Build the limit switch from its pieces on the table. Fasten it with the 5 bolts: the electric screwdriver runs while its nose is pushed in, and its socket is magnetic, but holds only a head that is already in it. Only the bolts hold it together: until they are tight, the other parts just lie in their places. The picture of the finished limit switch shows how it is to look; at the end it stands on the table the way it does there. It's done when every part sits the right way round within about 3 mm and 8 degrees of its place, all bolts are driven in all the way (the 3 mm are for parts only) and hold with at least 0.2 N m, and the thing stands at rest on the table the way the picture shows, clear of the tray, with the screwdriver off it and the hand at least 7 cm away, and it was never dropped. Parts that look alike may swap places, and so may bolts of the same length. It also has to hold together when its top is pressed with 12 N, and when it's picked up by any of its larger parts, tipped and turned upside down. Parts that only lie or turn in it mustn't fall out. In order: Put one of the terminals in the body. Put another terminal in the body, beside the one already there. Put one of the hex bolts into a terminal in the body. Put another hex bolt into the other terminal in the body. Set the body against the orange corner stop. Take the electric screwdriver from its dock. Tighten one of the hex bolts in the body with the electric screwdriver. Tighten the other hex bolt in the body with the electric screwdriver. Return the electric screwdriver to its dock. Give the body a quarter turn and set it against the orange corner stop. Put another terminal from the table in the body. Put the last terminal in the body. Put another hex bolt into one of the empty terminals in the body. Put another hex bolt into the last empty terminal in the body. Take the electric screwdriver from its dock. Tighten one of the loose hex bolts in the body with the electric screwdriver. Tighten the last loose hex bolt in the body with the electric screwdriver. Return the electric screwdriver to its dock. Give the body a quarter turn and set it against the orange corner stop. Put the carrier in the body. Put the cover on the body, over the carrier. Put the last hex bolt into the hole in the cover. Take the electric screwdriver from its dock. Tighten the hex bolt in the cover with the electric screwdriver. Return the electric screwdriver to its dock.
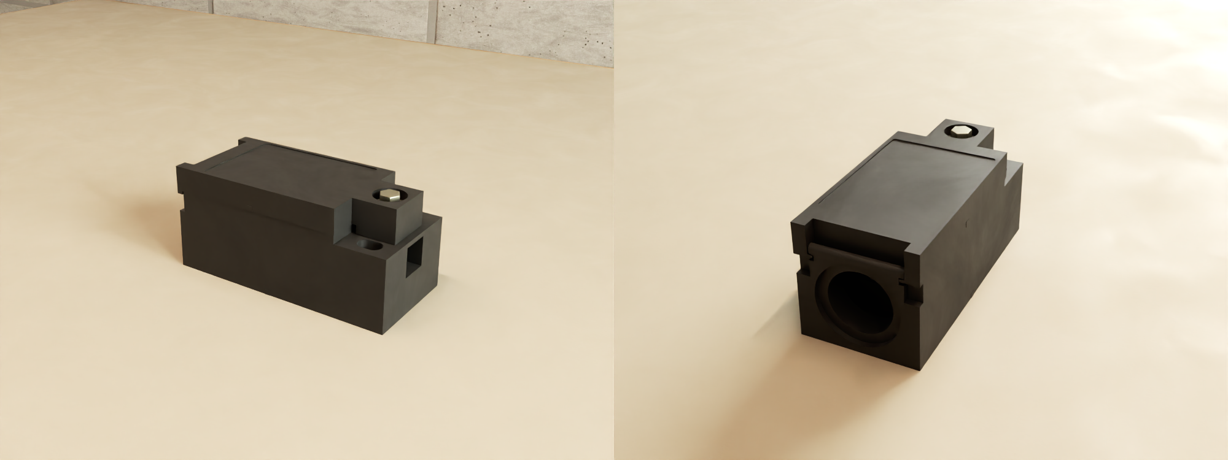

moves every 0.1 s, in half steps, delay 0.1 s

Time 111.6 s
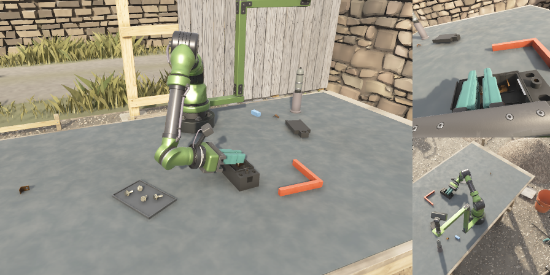C525 R524611451589524540541501409012e484535472

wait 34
R499490498
R495474497
R489460493499500508500
R482456491502502522513
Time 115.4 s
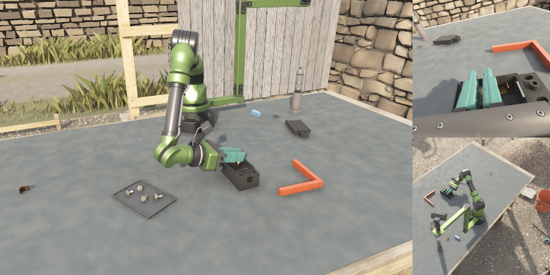C525 R524609451589524540541501409012e484533473

R470460486505504537500
R454470479507508552500
R445482475508510559500
R444490477507512562500
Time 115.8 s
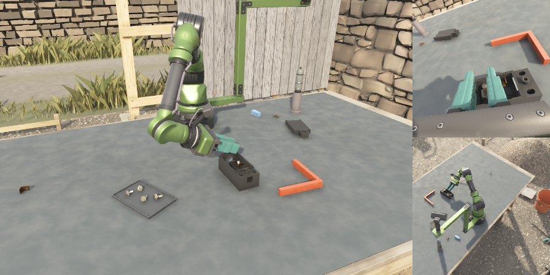C525 R517601448581545538536514408025e488522480

R448496478507514562500
R452500480508516559500
R452502480508520559500
R452502480506522560500
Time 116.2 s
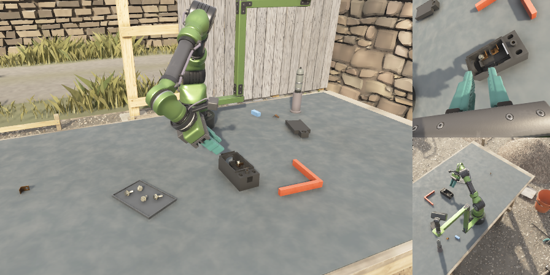C525 R506599443557575534516531406025e496517486

R451504479506526560500
R449506477505530561500e554514505
R447508477502532558500
R444508477501536557500
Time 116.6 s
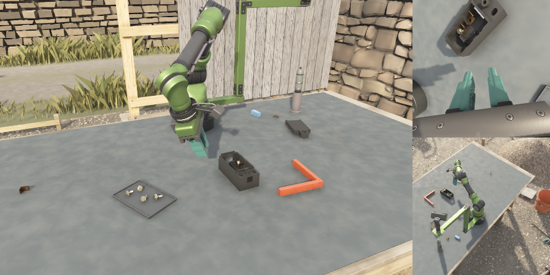C525 R496600439529591531486536408025e506518488

R436510473497544552500
R427512470491550549500
R419518466486558543500
R411522462479562534500
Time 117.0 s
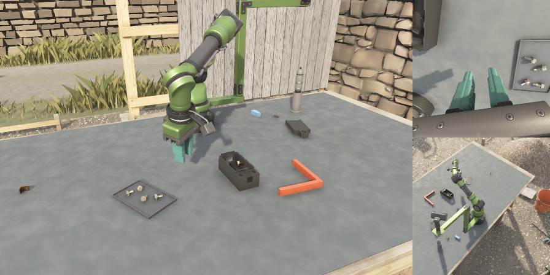C525 R481602432496597525443518420025e514524486

R407528463474560522500
R412532467473554512500
R427538472477544504500
R447542477480532501500
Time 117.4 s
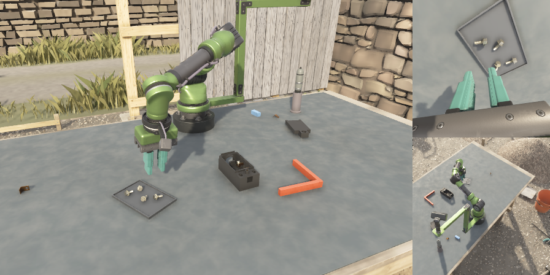C525 R462608424486598513413494452025e513533479

R467542486484522500500e494528484
R485536494489514499500
R494524500
hold
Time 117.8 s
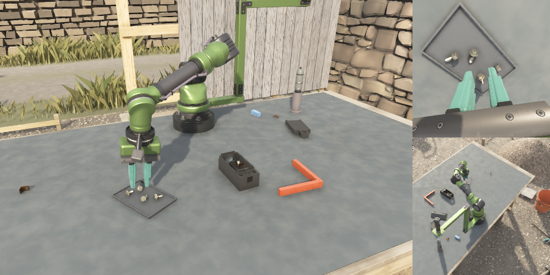C525 R454616421488599504405489470025e511538475

R501502502
hold
hold
hold
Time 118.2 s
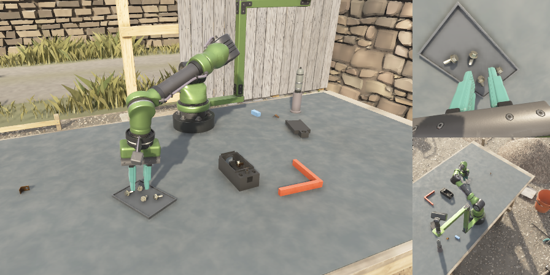C525 R454617421488599503405489470025e511539475

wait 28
R500500500500500500492
R500500500502498493500
R501502502506498485500
R501502502504498486500
hold
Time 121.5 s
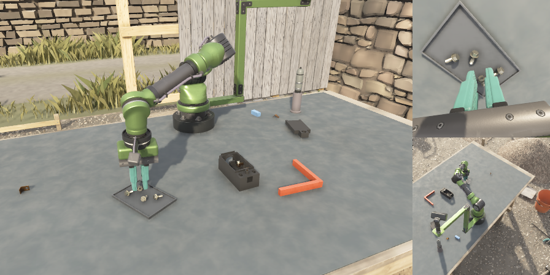C525 R454618421495600506405497469017e508538474

hold
hold
R503502500504498492500
R503506500507496481500
R500510500506496482500
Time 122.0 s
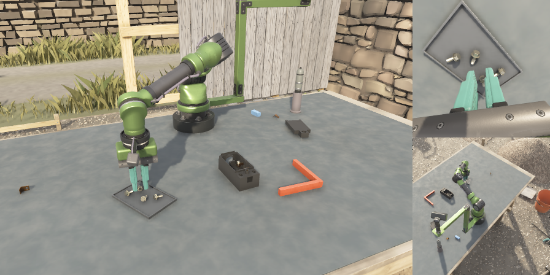C525 R454618421498600507405500468017e505538473

R498516501502498490500
R500518503
R501518502
R500510500
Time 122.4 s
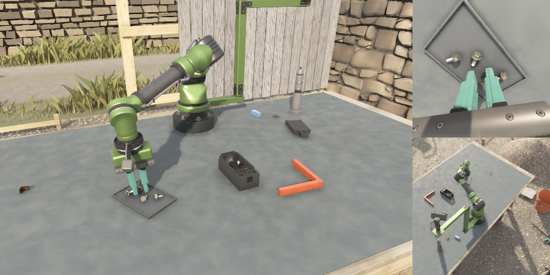C525 R454621422507599509406509467017e500539471

hold
R500500500500500500483
R500500500
hold
hold
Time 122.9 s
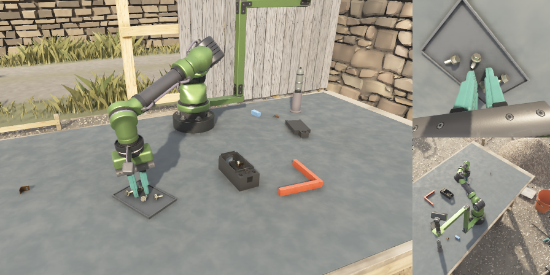C525 R454622422507599509406510467017e500540471

hold
hold
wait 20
R500492500
R500476500
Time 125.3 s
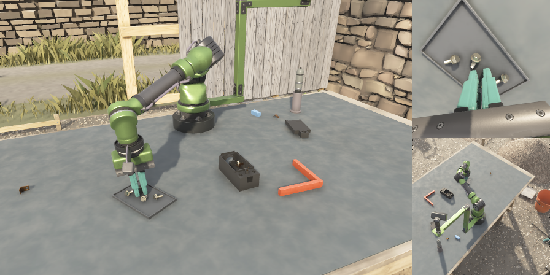C525 R454622422507599510406510467010e500540471

R507460502502494496500
R519448505503484487500
R540444511503472476500
R564446520504462468500
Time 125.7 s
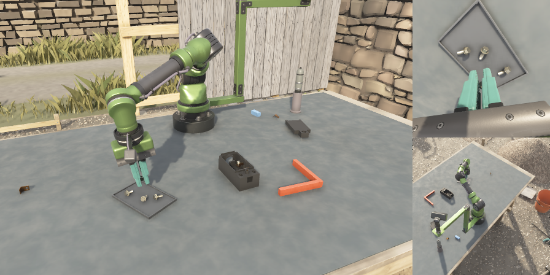C525 R457613422512599511410515459010e498535473

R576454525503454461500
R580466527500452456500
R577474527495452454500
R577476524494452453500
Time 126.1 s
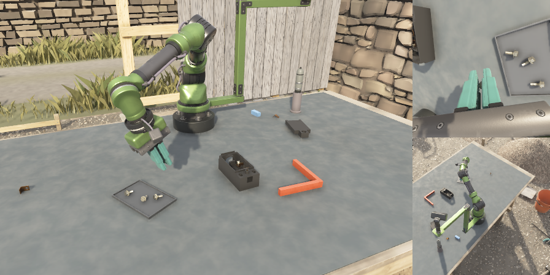C525 R473604428535592520437538433010e494527477

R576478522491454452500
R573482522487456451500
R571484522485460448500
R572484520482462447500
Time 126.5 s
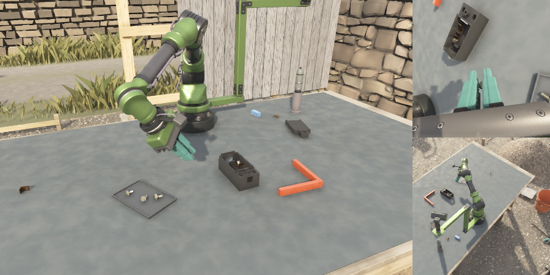C525 R490600433557577529479547414011e489523479

R575486524479464447500
R577486524476468447500
R579488525475472448500
R582492526473474449500
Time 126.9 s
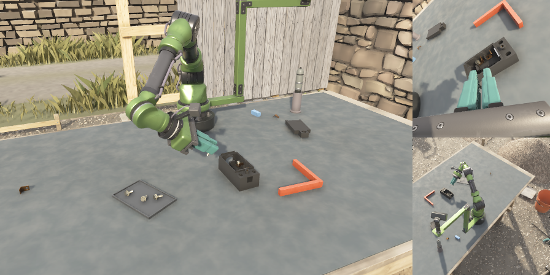C525 R506596438575555535519532407010e484523480

R579500525476478452500
R572510523479484460500
R555522519483490470500e510520487
R534534513489494481500
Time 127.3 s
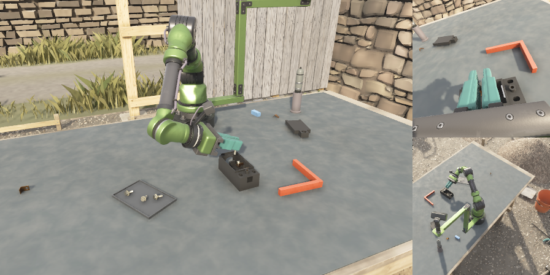C525 R522597443585535539540507408010e482525478

R516540507494498490500
R507540505
R504536502499500498500
R504532502
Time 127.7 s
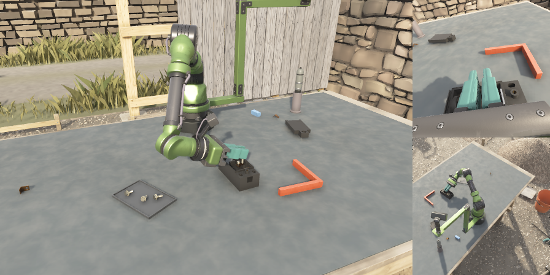C525 R526606445587531539541500409010e483530475

R501522502
hold
R500502500
hold
hold
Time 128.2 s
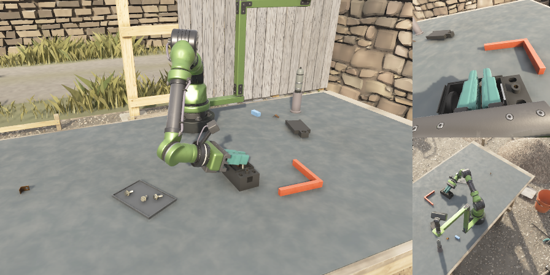C525 R526609445587531539541500409010e484533473

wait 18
R502502499
R503504500500502500500
R504506502
R503506500
hold
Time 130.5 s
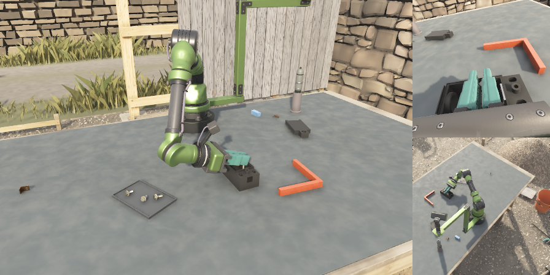C525 R527610445587531539541500409010e484533473

R502504499
hold
R500500497
R500502497
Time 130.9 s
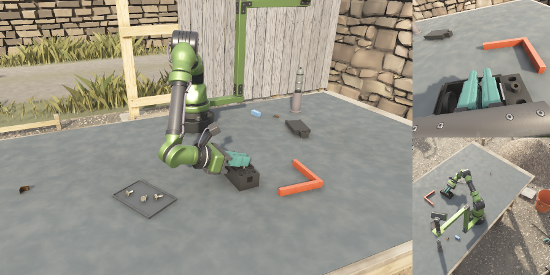C525 R527611445587531539541500409010e484534472

hold
R500502500
R500502500
hold
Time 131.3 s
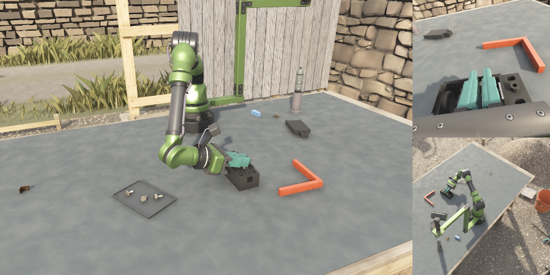C525 R527611444587531539541500409010e484534472

hold
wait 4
R498502501500502500515
hold
R500500500
